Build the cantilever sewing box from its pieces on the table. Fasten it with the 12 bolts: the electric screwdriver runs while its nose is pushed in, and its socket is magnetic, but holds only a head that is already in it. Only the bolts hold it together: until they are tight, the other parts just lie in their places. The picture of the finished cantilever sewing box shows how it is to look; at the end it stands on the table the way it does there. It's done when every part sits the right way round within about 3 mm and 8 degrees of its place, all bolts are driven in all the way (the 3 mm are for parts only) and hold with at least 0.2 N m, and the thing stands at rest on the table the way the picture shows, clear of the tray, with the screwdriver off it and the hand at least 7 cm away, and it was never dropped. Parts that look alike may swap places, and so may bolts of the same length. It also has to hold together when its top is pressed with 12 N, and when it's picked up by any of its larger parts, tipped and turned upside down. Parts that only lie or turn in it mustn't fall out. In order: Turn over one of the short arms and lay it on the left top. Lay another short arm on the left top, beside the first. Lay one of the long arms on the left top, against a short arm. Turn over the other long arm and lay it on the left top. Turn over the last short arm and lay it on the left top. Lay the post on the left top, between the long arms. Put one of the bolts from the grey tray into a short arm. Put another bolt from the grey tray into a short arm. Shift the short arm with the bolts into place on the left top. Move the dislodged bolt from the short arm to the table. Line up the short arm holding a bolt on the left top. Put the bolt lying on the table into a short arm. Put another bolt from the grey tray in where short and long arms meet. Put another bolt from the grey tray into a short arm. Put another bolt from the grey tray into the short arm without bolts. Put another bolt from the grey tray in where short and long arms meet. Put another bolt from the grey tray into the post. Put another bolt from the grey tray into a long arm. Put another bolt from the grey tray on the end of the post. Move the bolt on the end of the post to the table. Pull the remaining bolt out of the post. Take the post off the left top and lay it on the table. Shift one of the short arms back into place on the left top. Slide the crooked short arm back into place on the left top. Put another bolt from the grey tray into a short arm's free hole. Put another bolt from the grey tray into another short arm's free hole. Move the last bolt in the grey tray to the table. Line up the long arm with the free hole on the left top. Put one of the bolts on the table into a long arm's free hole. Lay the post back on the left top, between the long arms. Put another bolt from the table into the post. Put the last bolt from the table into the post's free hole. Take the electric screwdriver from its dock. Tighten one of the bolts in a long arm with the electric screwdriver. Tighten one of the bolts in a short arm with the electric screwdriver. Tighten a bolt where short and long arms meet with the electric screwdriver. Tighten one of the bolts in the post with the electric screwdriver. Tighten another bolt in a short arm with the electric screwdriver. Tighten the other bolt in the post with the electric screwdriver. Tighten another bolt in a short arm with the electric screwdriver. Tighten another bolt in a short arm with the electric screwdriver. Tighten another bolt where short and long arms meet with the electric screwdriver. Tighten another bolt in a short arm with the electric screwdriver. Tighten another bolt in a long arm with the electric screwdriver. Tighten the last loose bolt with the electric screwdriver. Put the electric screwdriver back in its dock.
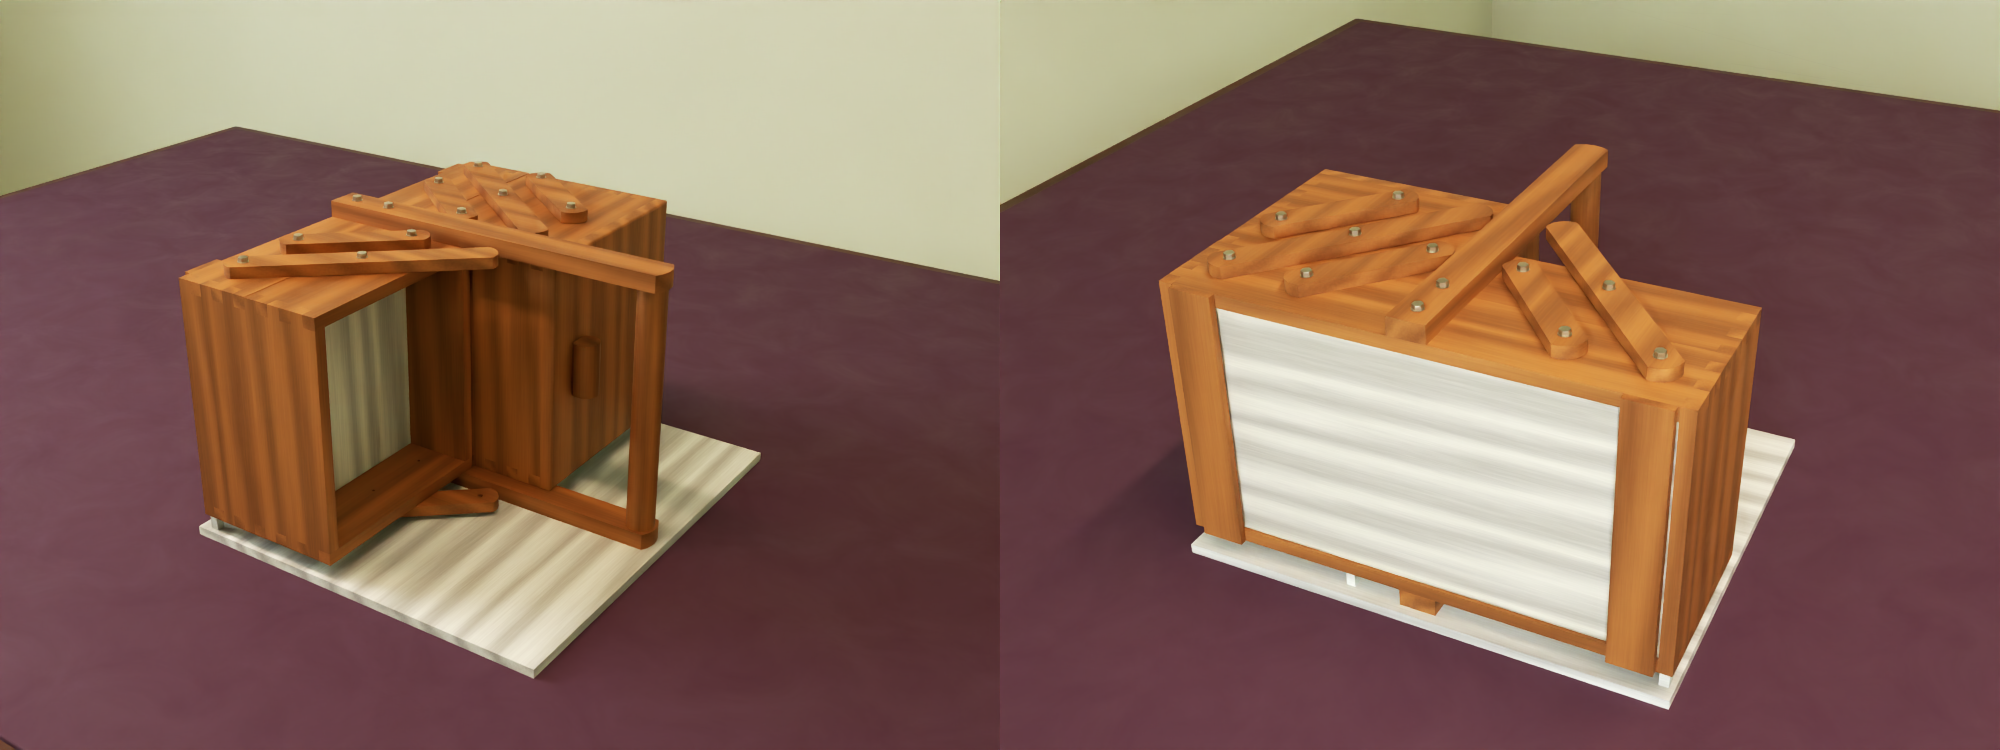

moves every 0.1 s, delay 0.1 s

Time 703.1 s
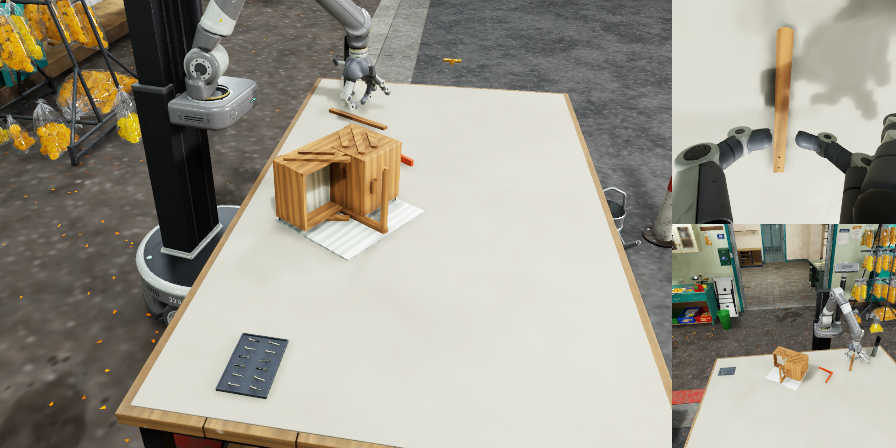C533 R522700739503600505564495576028t500473658i530624657m500524660r470625657e442571722

hold
hold
R500500500
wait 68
R500503500
R500508500
R500513500
R501516499
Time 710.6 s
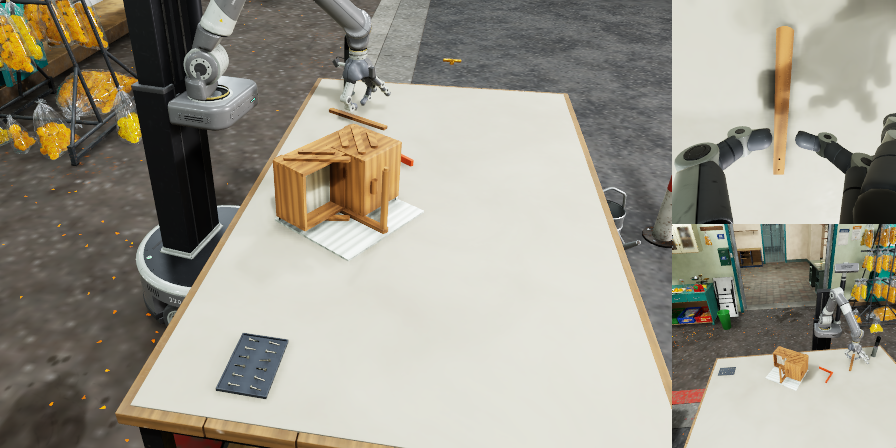C533 R522701739503600505565494576028t500473658i530624657m500524660r470625657e443572721

R500517499
R500516499
R500512500
R500509500
R499505500
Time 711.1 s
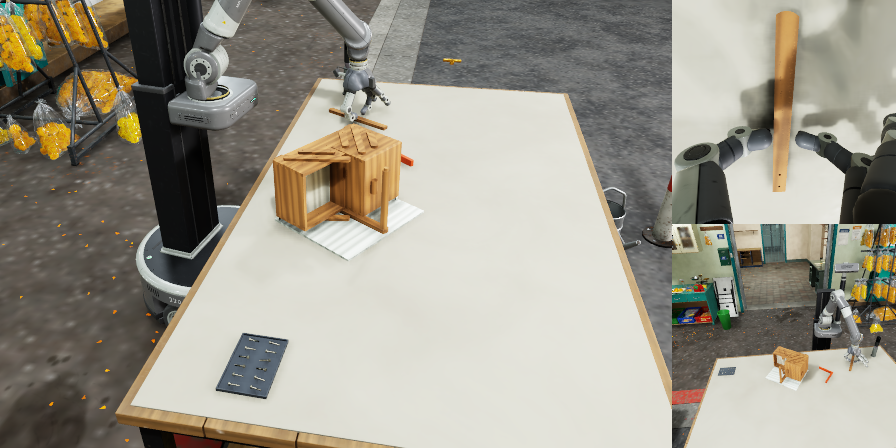C533 R522710739503600505565494576028t500473658i530624657m500524660r470625657e448575721

R500502500
hold
hold
Rt500505500m500495500
hold
Rt500505500
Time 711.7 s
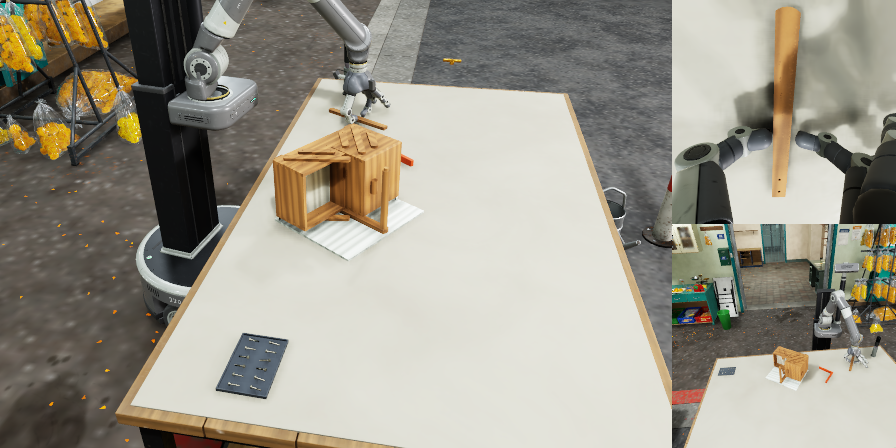C533 R522711739503600505565494576027t500474658i530624657m500524660r470625657e449575721

Rt500499500m500495500
Rm500495500
hold
Rt500501499i500499501m500499499r500499501
Rt500503499i500494505m500498499r500493506
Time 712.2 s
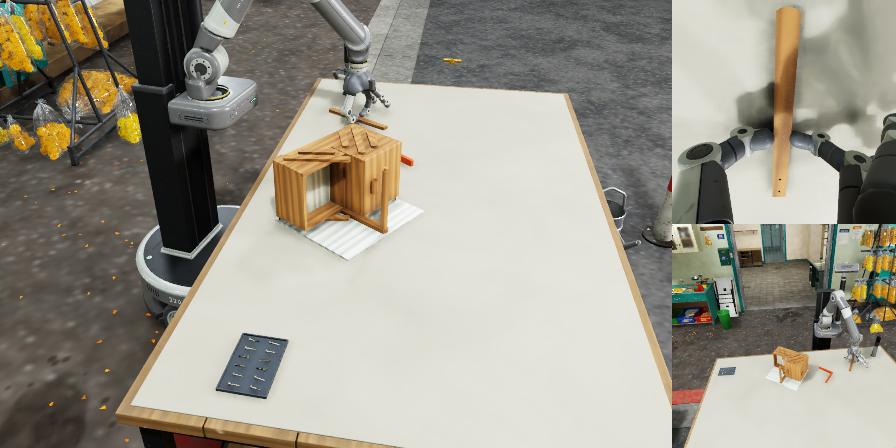C533 R522711739503600505565494576018t500476658i530624657m500516660r470625657e449575721

Ri500493506m500498498
Rt500504499i500492506m500497499r500493506
Ri500492506r500492506
Ri500492506r500492506
R500499500i500492505r500493505
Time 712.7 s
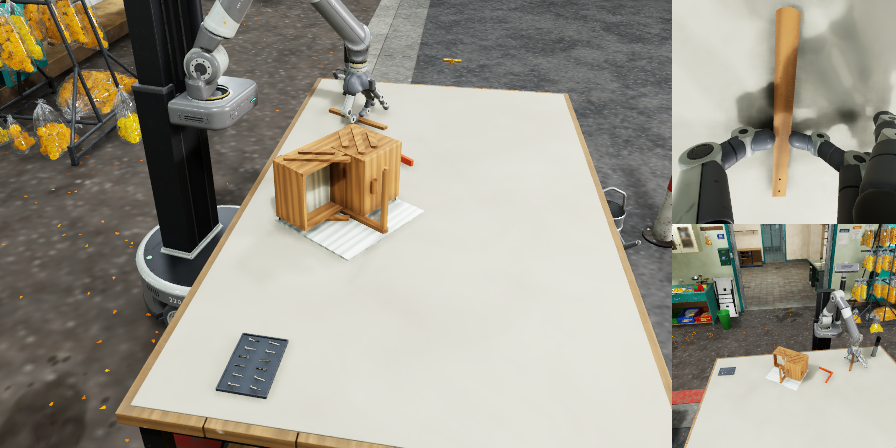C533 R522711739503600505565494576015t500477658i530616664m500516659r470617664e449575721

R500496500i500493505r500494504
R500492500t500503499i500494503m500497499
R500488500r500497502
R500487500i500498501r500497501
R500489500m500496498
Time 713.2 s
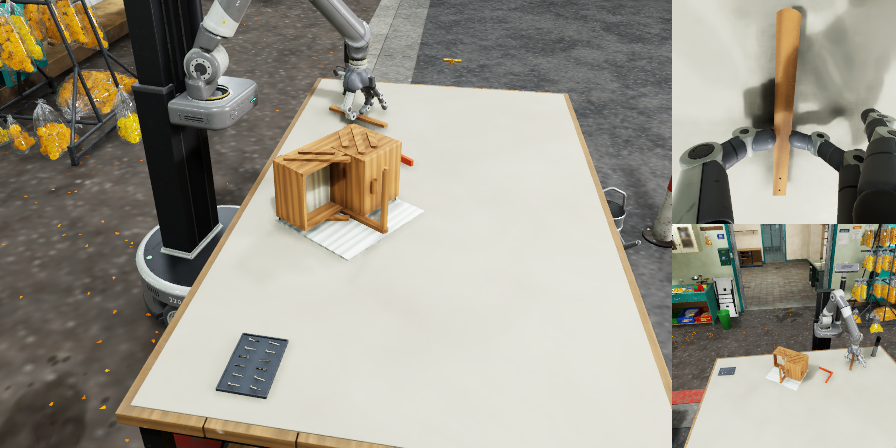C533 R522708739503600505565494576015t500478658i530605671m500516660r470608669e447574721

R500493500t500503499r500498501
R500496500
hold
hold
hold
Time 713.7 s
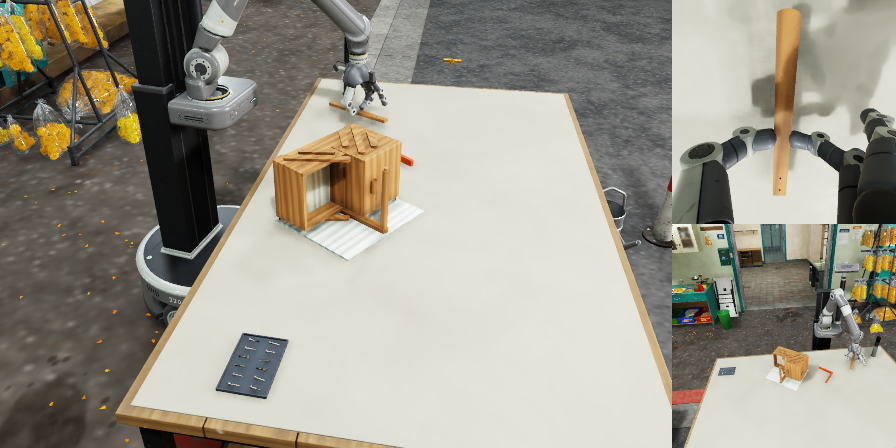C533 R522704739503600505565494576015t500478658i530605671m500516660r470605671e445573721

hold
hold
Re501500494
hold
hold
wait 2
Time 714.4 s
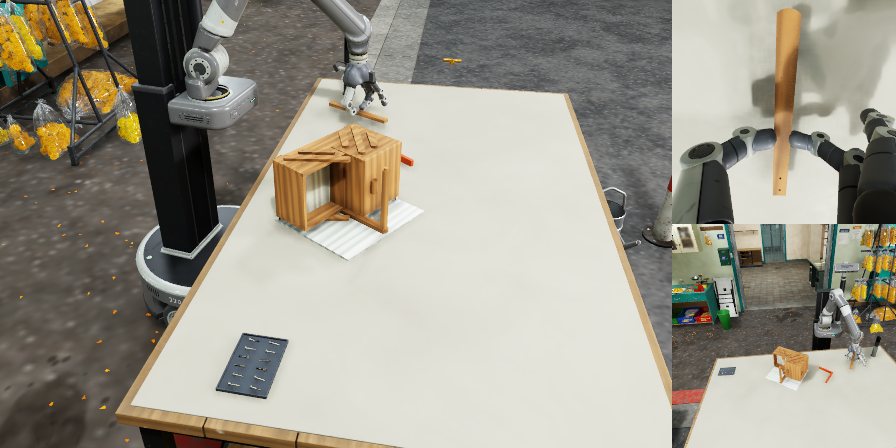C533 R522705739503600505565494576015t500478658i530605671m500516660r470605671e445573720

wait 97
R499497500
R499492500e500492500
R500487500e502486500
R500484499e502482500
R500480499e501479500
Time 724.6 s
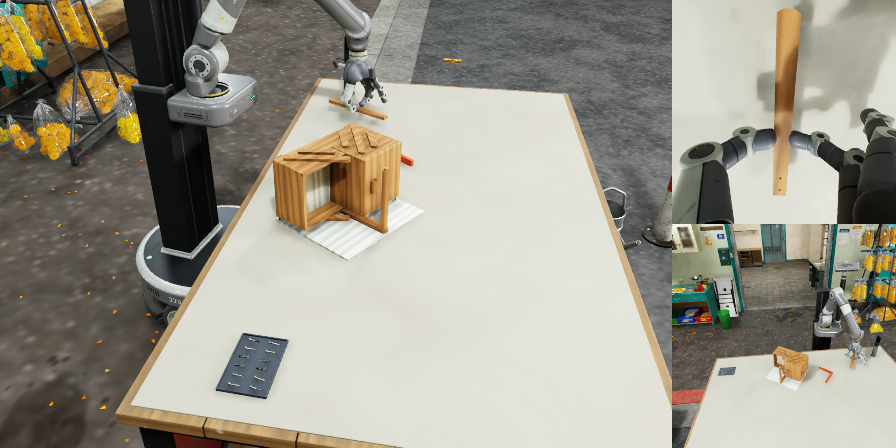C533 R522701739503600505565494576015t500478658i530605671m500516660r470605671e445569720

R500474500e500475500
R500471500e501471500
R500469500e502467500
R500467500e504462500
R500465500e506457500
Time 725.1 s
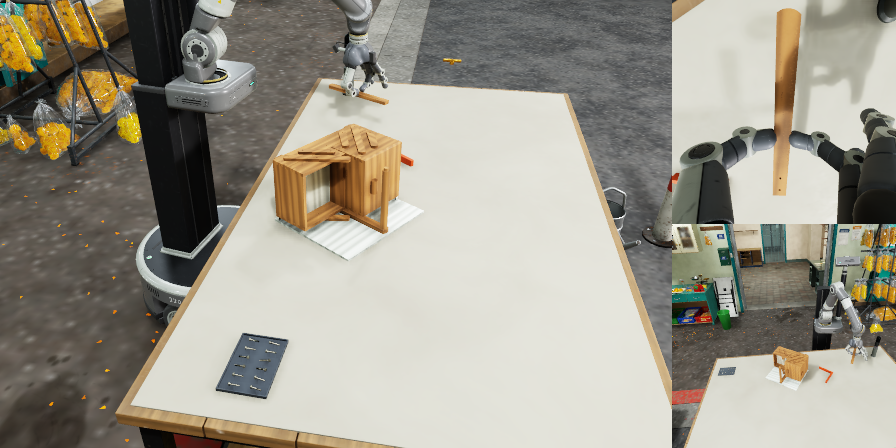C533 R522686739503600505565494576015t500478658i530605671m500516660r470605671e443556720

R500463500e509453499
R500464500e512448499
R499466499e516445500
R499467500e519442499
R500469500e521440499
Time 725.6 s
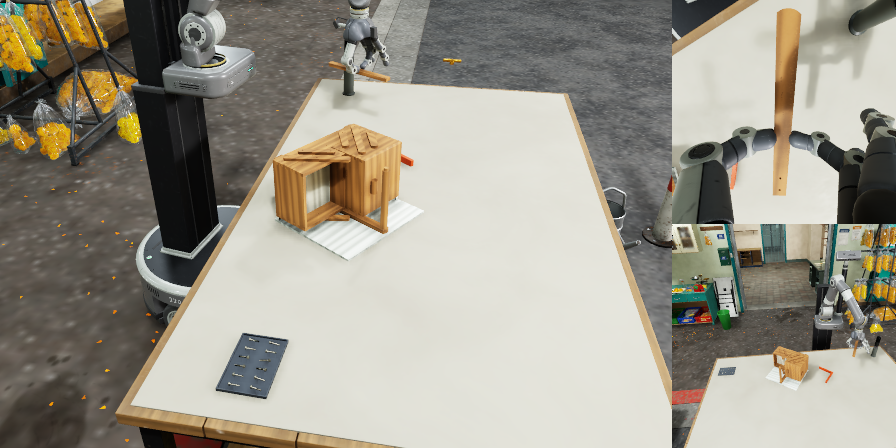C533 R522667739503600505565495576015t500478658i530605671m500516660r470605671e440542720

R500473500e524440499
R499476500e525441499
R499480500e526444499
R499485500e526448499
R500490500e525455500
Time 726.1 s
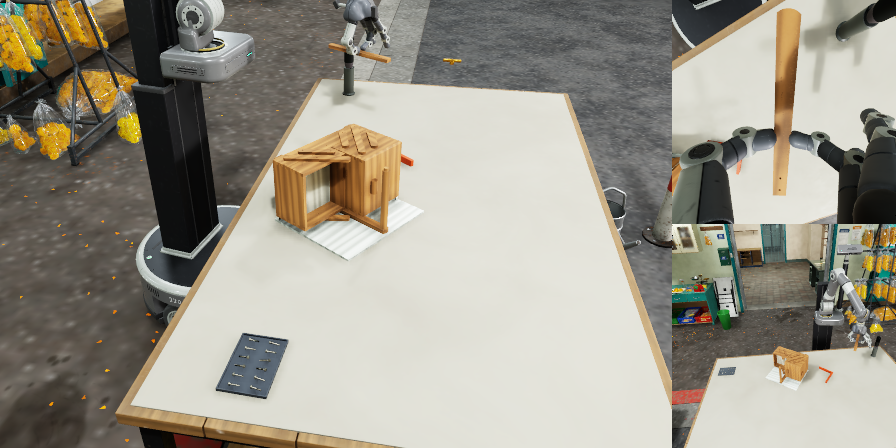C533 R522652739502600505565495576015t500478658i530605671m500516660r470605671e439529720

R500495500e523463500
Re519471499
R499500499e514479499
Re509486500
hold
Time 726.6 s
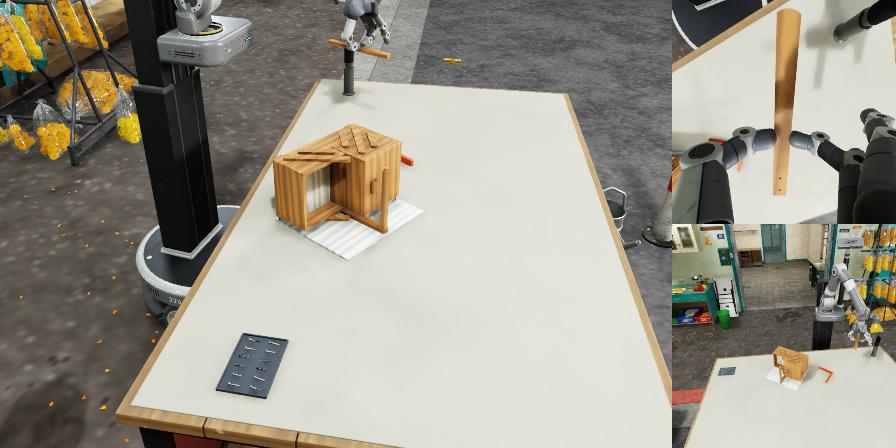C533 R522650739503600505565495576015t500478658i530605671m500516660r470605671e444519720

hold
hold
hold
hold
hold
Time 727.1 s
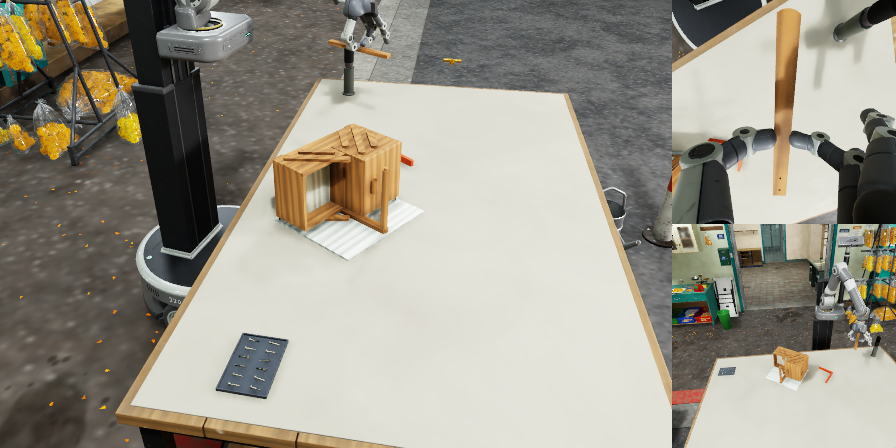C533 R522650739503600505565494576015t500478658i530605671m500516660r470605671e445518720

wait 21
R500500497500501500500
R500500493499504500500
R499500487499507500500
R498500481500511500500
R498500475500514501500
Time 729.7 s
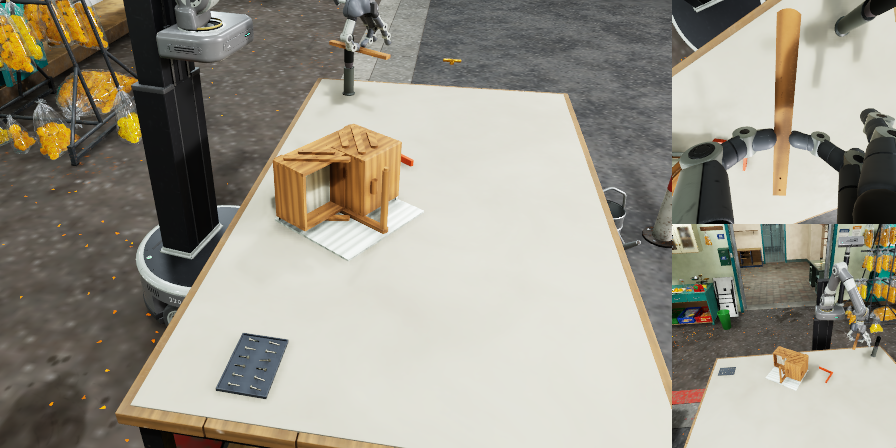C533 R522650736503600504569495572015t500479658i530605671m500516660r470605671e444517720

R498500471500516501500
R498500470499518501500
R498500471499518501500
R498500471499517500500
R498500471499517501500
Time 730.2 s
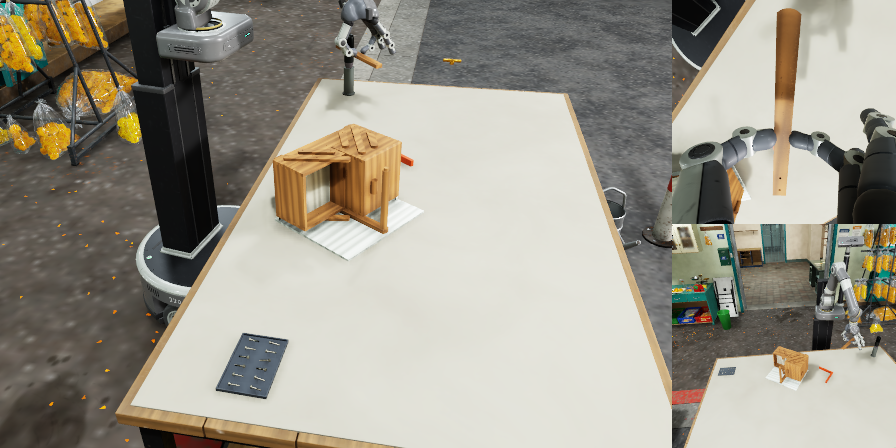C533 R521650720503600502588496547015t500479658i530605671m500516660r470605671e443517717

R498500471500517501500
R499501471500517501500
R499501470499518501500
R498500470499518501500
R498500471500517501500
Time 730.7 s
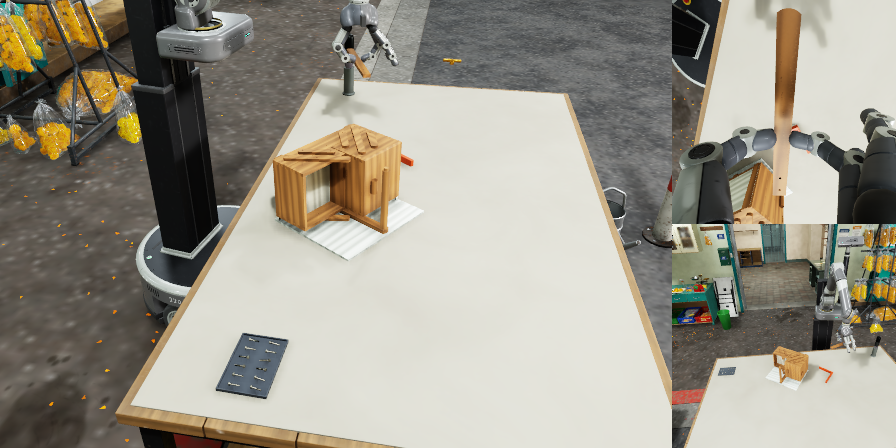C533 R520650703502600501599498514015t500479658i530605671m500516660r470605671e444518714

R499501471500517500500
R498501470500518500500
R497501470500518501500
R496500470499517501500
R496500469499517500500
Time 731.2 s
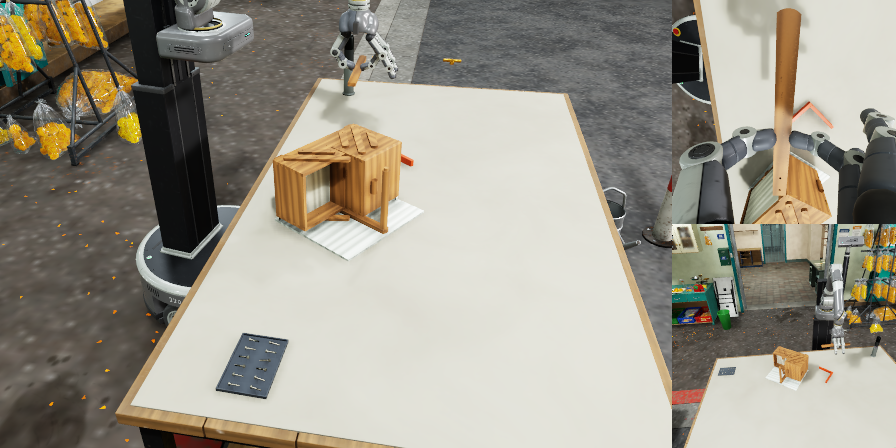C533 R519651687501600501598500480015t500479658i530605671m500516660r470605671e445519710

R496500470500517500500
R496500470500517500500
R497501469500518500500
R497501470500518500500
R497500470499517499500
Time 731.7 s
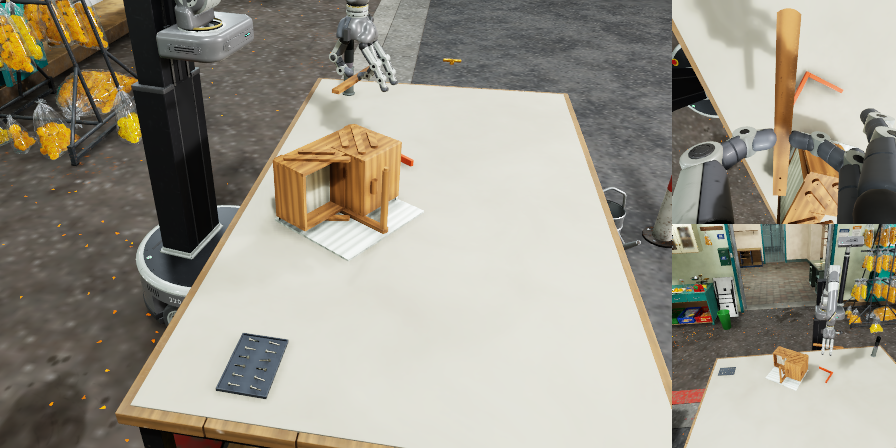C533 R517651669500600501585500448015t500479658i530605671m500516660r470605671e447521705

R498500470499517500500
R499500469500518500500
R499500470500518500500
R498500470500517500500
R498500470500517499500
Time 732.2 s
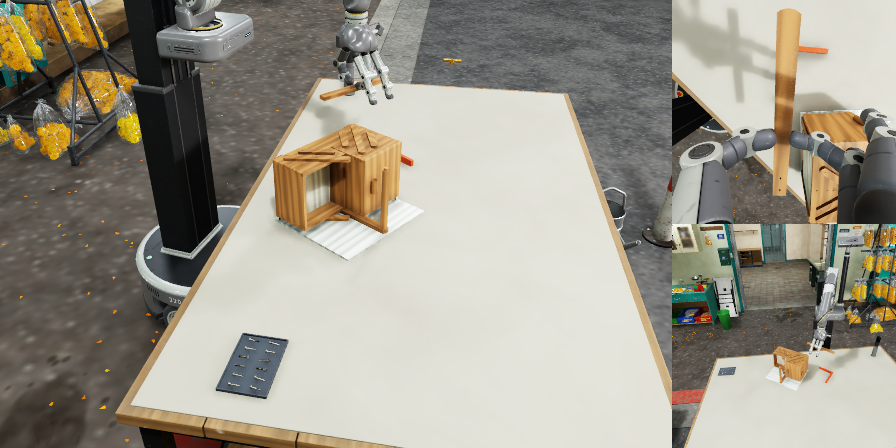C533 R516651652500600500562500422015t500479658i530605671m500516660r470605671e451525700

R499501471499517499500
R499501471499517500500
R499501471499517501500
R498500469499518501500
R498500470499518502500
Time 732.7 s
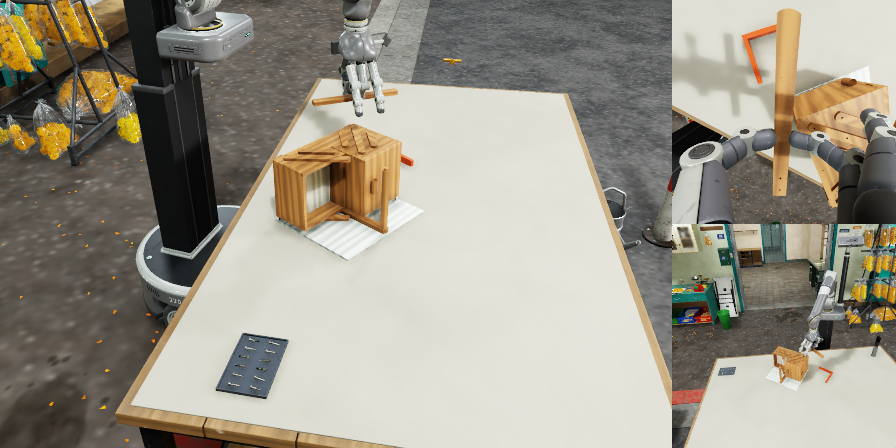C533 R515652635500600499533499406015t500479658i530605671m500516660r470605671e455530695

R498500471499517502500
R498501471499517502500
R498500471499517502500
R498500470499517502500
R498500470499517502500
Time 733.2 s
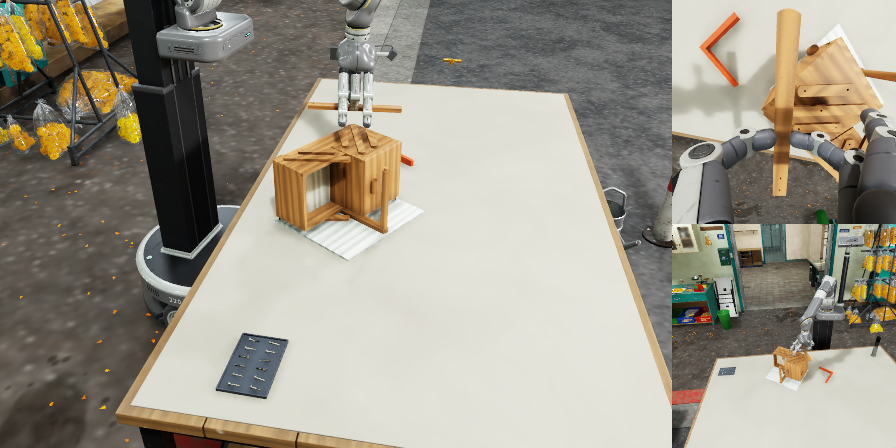C533 R513652618495600499499499400014t500479658i530605671m500516660r470605671e461538688

R498501470500517502500
R498501470500517502500
R498501470500517502500
R498501470500517502500
R498501470500517502500
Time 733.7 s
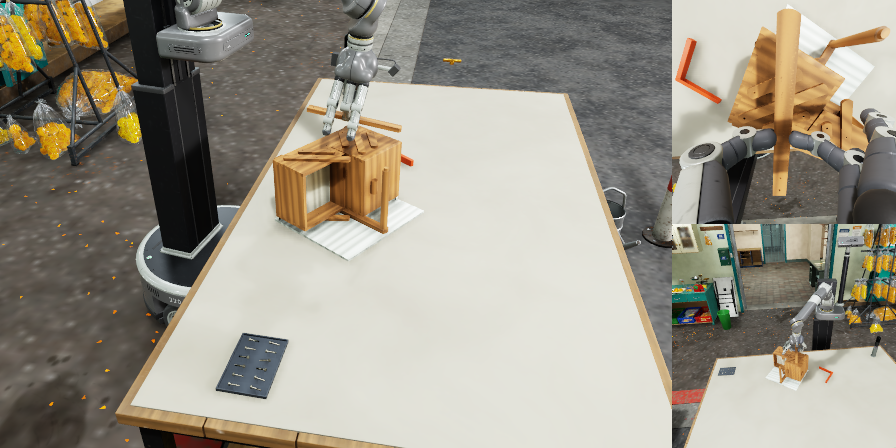C533 R512652601491600502465498406014t500479658i530605671m500516660r470605671e466551678

R498501470501517502500
R498500472501516502500
R498501475500514502500
R499501481500511501500
R499501488501508500500
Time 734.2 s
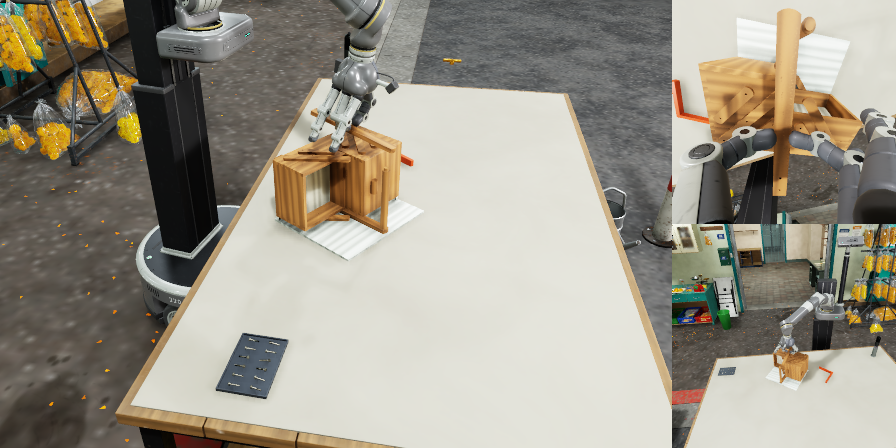C533 R510652585487599506438497422014t500479658i530605671m500516660r470605671e466569664

R499500493500504500500
R500500497500501500500
hold
R501500500500500500500
hold
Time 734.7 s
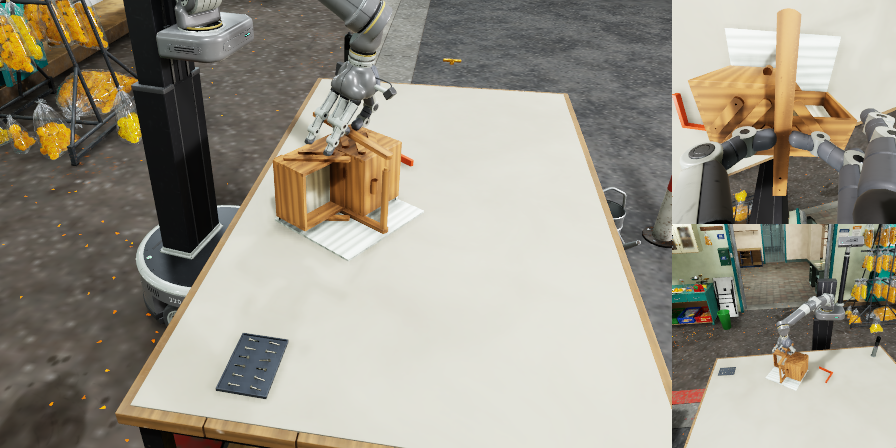C533 R510653582487599508432497427014t500479658i530605671m500516660r470605671e464576659

hold
hold
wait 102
R499503500
R500508500
R500510500
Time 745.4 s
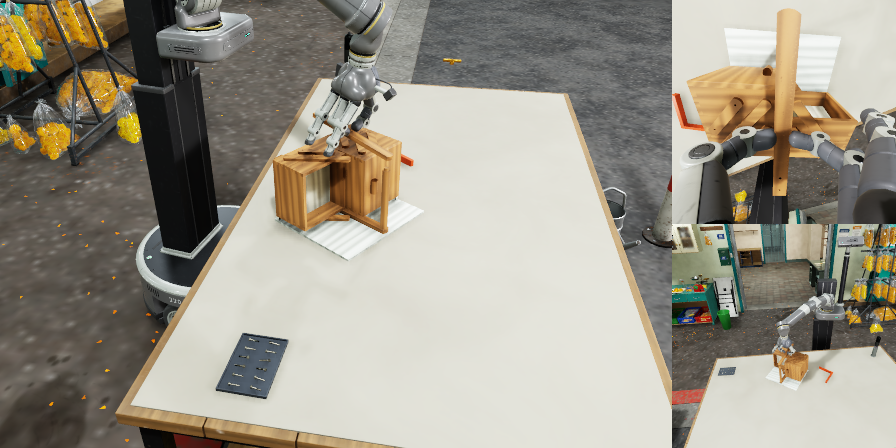C533 R510654582487599508432497427014t500479658i530605671m500516660r470605671e465576659

R500510501
R500509501
R500507500
R500504500
hold
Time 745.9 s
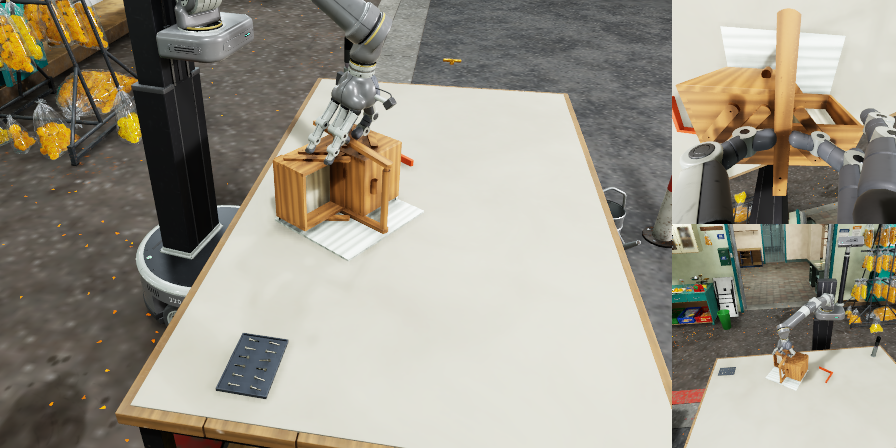C533 R510659582487599508432497427014t500479658i530605671m500516660r470605671e465578659

hold
hold
R500500500
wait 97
R500500500
R500502500500501500500
R500503500
R500503501
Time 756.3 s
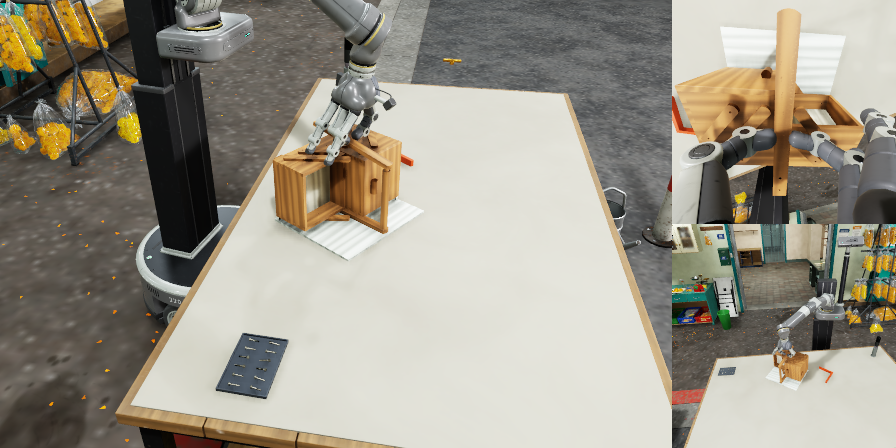C533 R510659582487599508432497427014t500479658i530605671m500516660r470605671e465578659

R500502501
R500501501
R499501501
R499501502
hold
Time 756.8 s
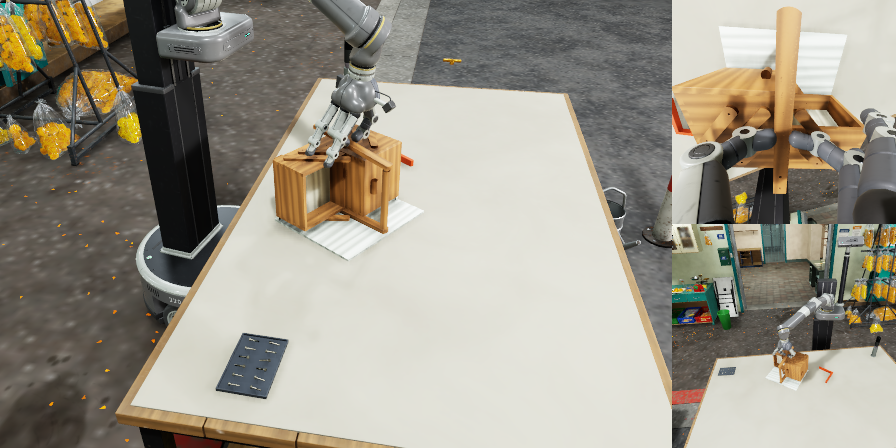C533 R510661582487599508431497427014t500479658i530605671m500516660r470605671e465578659

R499501501499500499500
R498503501498500498500
R498504501498500498500
R499504501497500497500
R499505501496500497500
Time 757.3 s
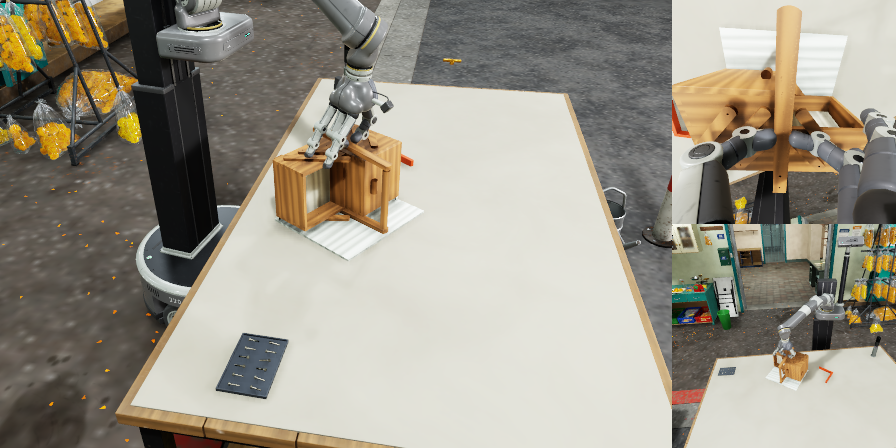C533 R509662583490599506431497427014t500479658i530605671m500516660r470605671e466573661

R499504501496500497500
R500505501496500498500
R500504500496500498500
R500504501496500498500
R500503500496500498500
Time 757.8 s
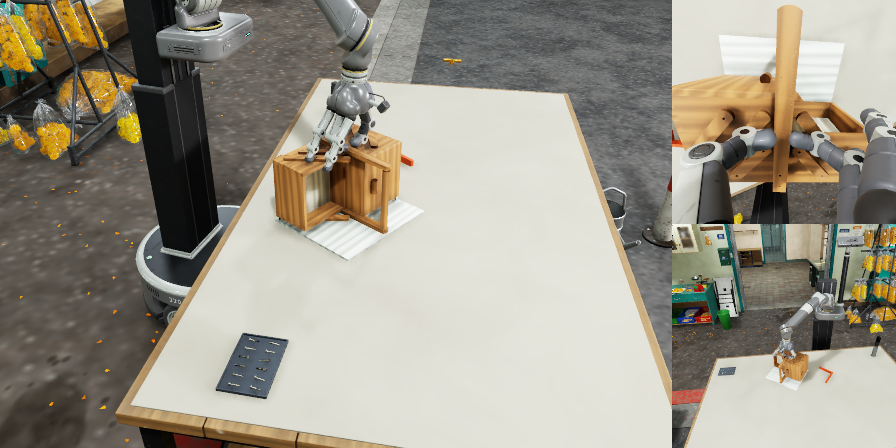C533 R509665583495600499431496428014t500479658i530605671m500516660r470605671e467566666

R499503500
R500501500499500500500
hold
hold
hold
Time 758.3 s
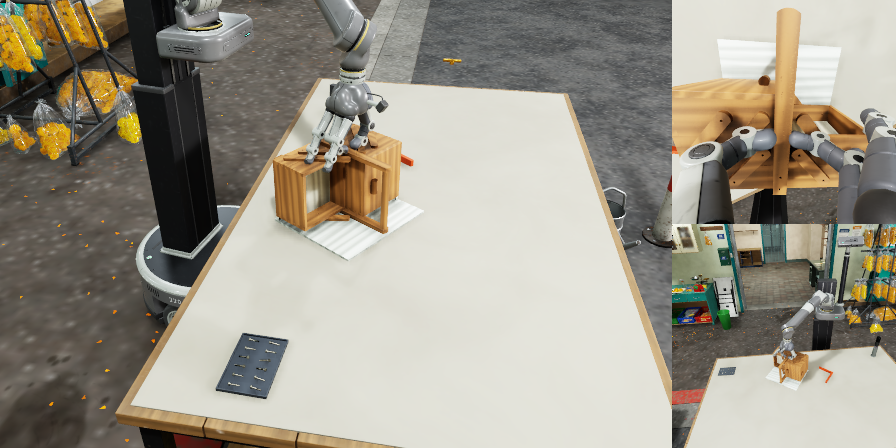C533 R509666583496600495431494428014t500479658i530605671m500516660r470605671e467564668

hold
Re497497498
hold
hold
hold
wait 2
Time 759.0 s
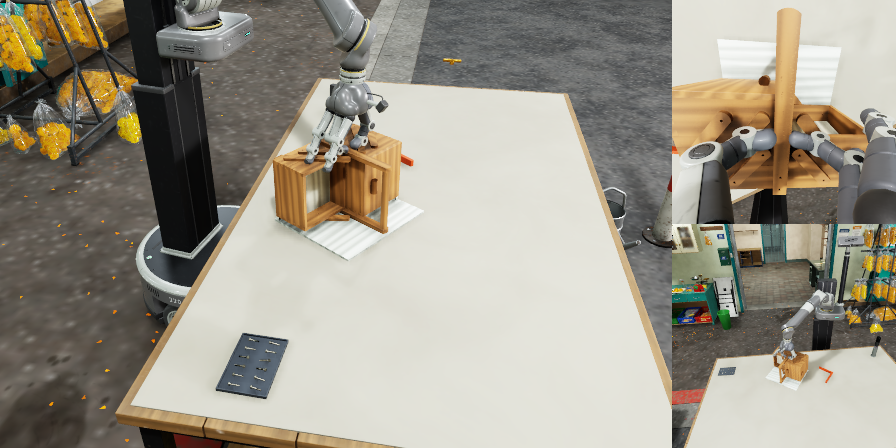C533 R509666583496600495431494428014t500479658i530605671m500516660r470605671e466563668

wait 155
Rt500501499m500498499
Rt500500499m500499500
Rt500498500m500502500
Rt500497500m500503500
Ri500501499m500504500r500501499
Rt500499500i500510494r500510494
Rt500501500i500513491r500514490
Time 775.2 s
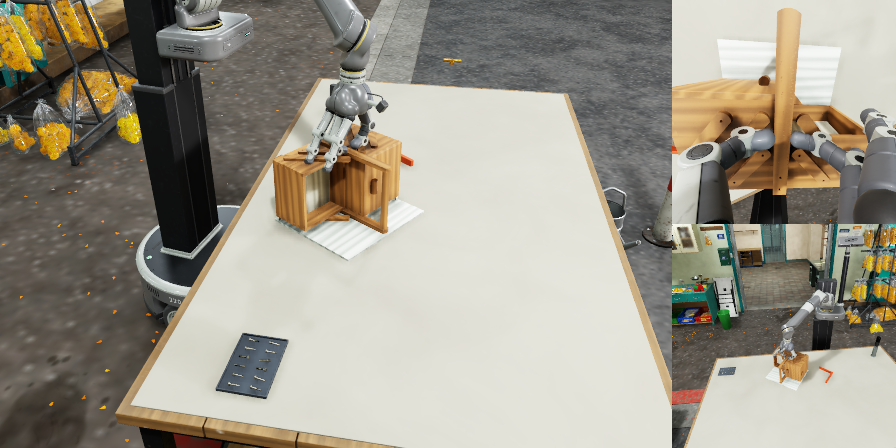C533 R509666583496600495431494428019t500476658i530605671m500519660r470605671e466563668

Rt500501500i500515490r500514490
R500498500i500510492r500510492
R500496501i500507494r500507495
R498492502
R496487505r500502498
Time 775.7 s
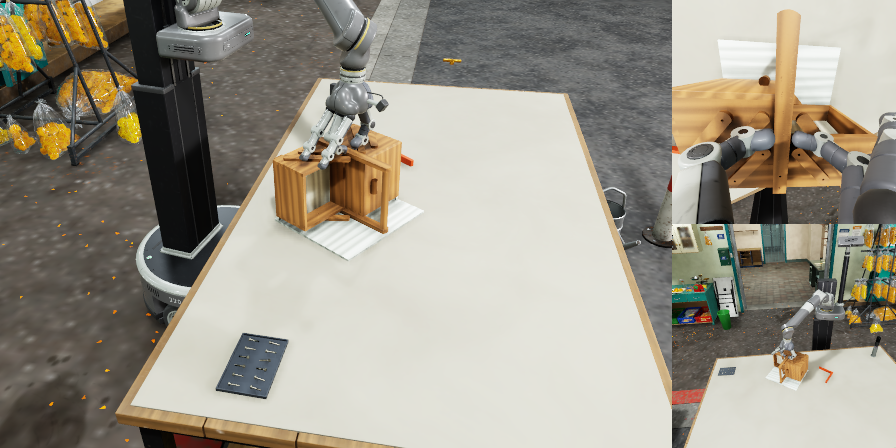C533 R509665583496600495431494428020t500477658i530622659m500520660r470623659e466562668

R492484510t500497500m500504500
R485482516i500501499r500502498
R479481523501500499500r500504497
R474480530
R470480534502500500500r500502498
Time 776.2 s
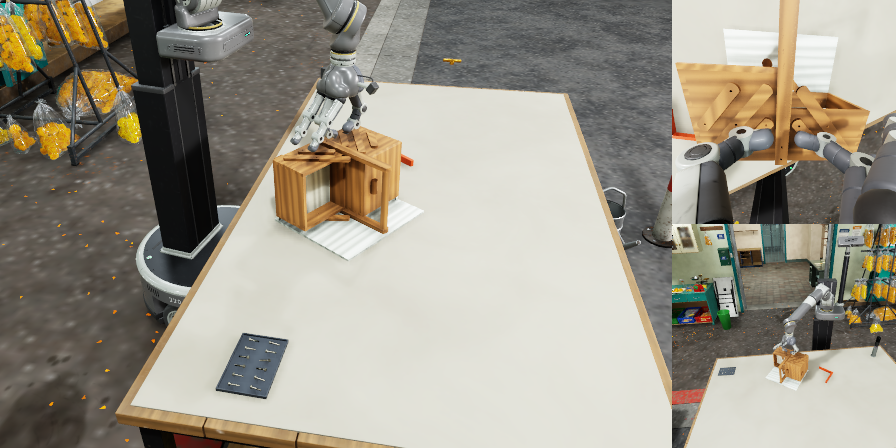C533 R503657590497600495431495428026t500475658i530624657m500524660r470623659e463549675

R468481536502500500500
R468483536502500500500
R467484537502500500500
R469484536502500500500
R472485532502500500500
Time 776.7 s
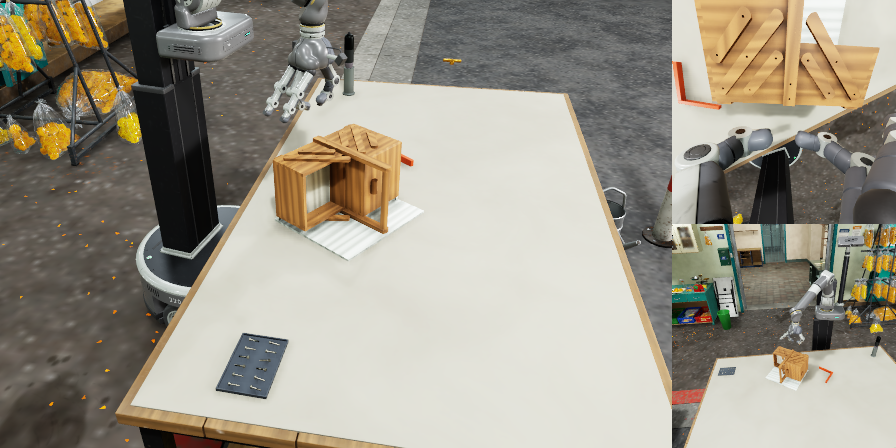C533 R485647610500600497431498428027t500474658i530625657m500524660r470625657e450528690

R478488524502500500500
R486491516
R493495508
R498497503
hold
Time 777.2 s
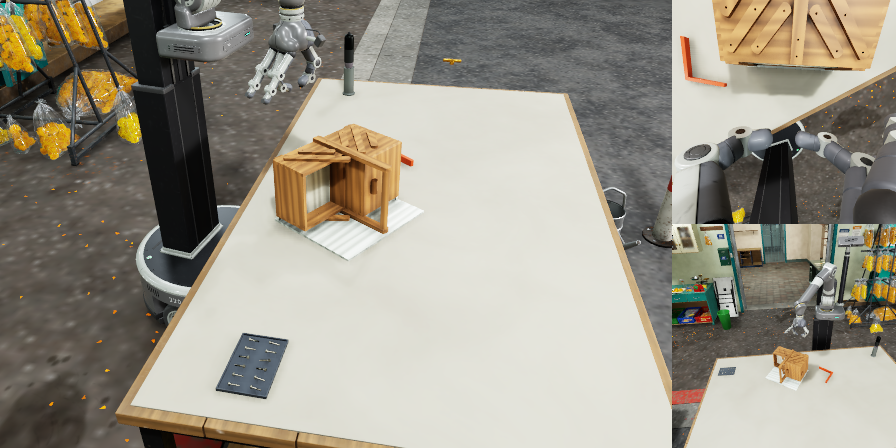C533 R475641622501600499431500428027t500474658i530625657m500524660r470625657e439518699

hold
hold
hold
hold
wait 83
R499500500 B500500497
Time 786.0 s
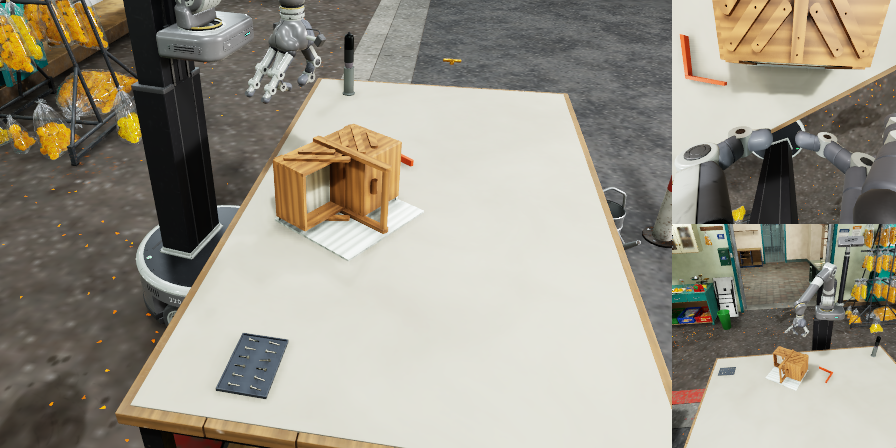C533 R475640622500600499431500428027t500474658i530625657m500524660r470625657e440518699

R496500498500501500500 B500500491
R492500494500502500500 B500500483
R490500491500503500500 B500500476
R489500491500503500500 B500500470
R488500492500503500500 B500500463
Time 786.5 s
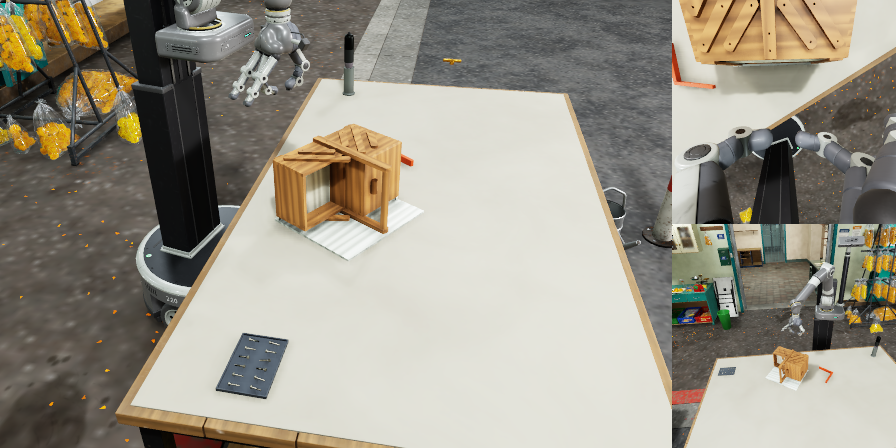C533 R465640615500600499425499434027t500474658i530625657m500524660r470625657e438518695

R488500492500503500500 B500500457
R488500492500503500500 B500500451
R488500493500503500500 B500500446
R489500495500502499500 B500500440
R489500496500502499500 B500500436
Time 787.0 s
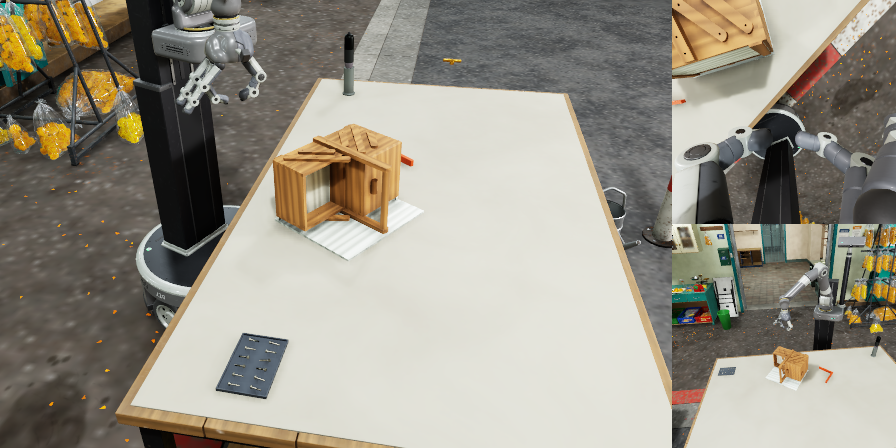C533 R435640599500600499411500454027t500474658i530625657m500524660r470625657e430519684

R489499496500502500500 B500500432
R491499497500502500500 B500500428
R492500498500502500500 B500500425
R492500499500502500500 B500500422
R493500500 B500500421
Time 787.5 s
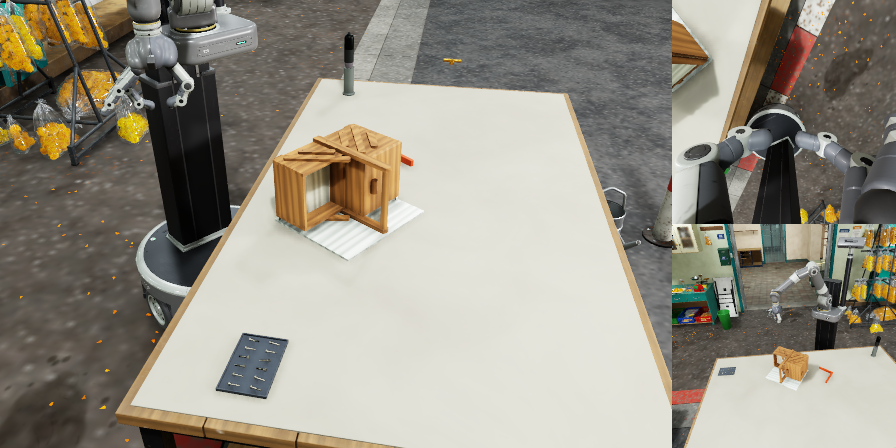C533 R392640589500600500401500484027t500474658i530625657m500524660r470625657e414519673

R495500500500501500500 B500500420
R497500501 B500500418
R498500501 B500500418
B500500419
R500500500 B500500420
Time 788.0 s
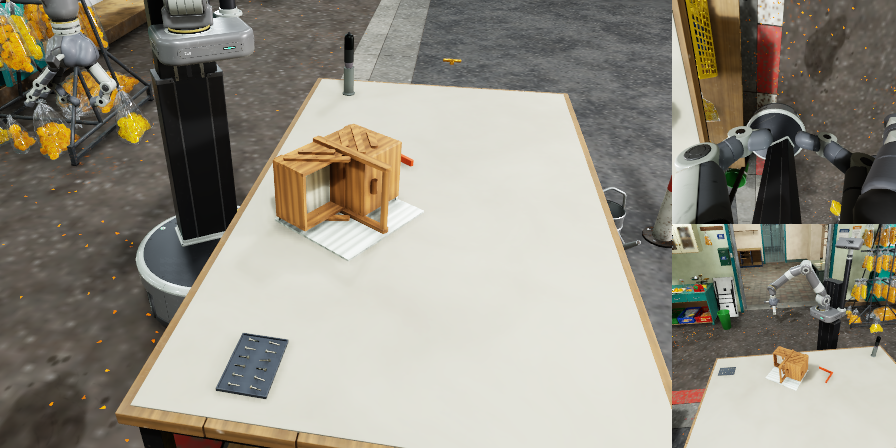C533 R345640595500600500401500517027t500474658i530625657m500524660r470625657e394519666

R501500500 B500500421
R502500499 B500500423
R504500498 B500500426
R506500497500499500500 B500500430
R507500497500498500500 B500500435
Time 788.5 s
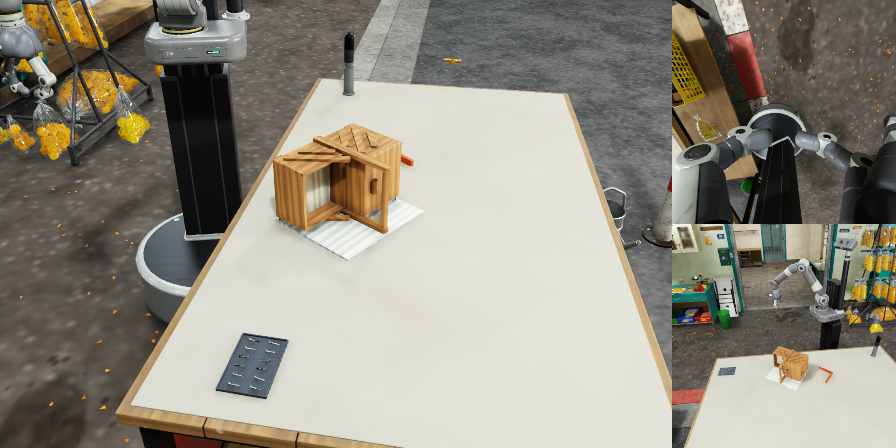C533 R308640612500600500411500545027t500474658i530625657m500524660r470625657e375519666

R507500496500498501500 B500500439
R507499495500498501500 B500500443
R507499494500498500500 B500500449
R508500493500498500500 B500500455
R509500492500498500500 B500500460
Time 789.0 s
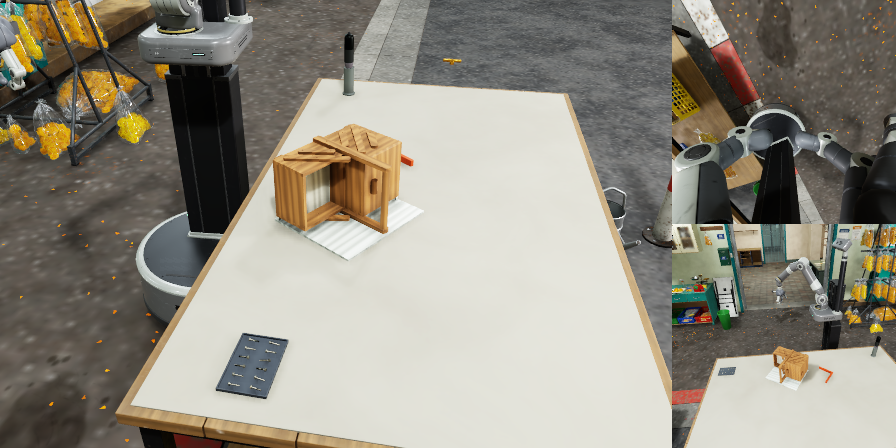C533 R288640628499600500420500561027t500474658i530625657m500524660r470625657e362519670

R510500491500497500500 B500500467
R510500491500497500500 B500500474
R510500490500497500500 B500500481
R510500490500497500500 B500500487
R511500490500497500500
